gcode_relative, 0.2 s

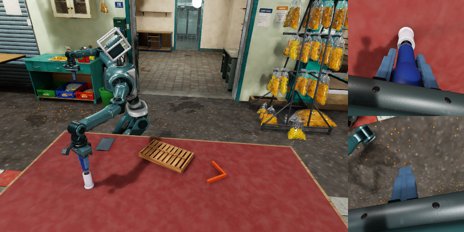R 399 -322 1037, 0 0 -100, 92 -40 0, 0. L 321 753 912, 1 0 -100, 55 -84 0, 35. Base. Camera 193 1658 1625, -32 -83 -47, -94 34 3

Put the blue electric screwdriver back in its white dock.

T2 G91 G1 X0.9 Y-0.2 Z-4.5 A0.0 B0.0 C0.0 S0.0
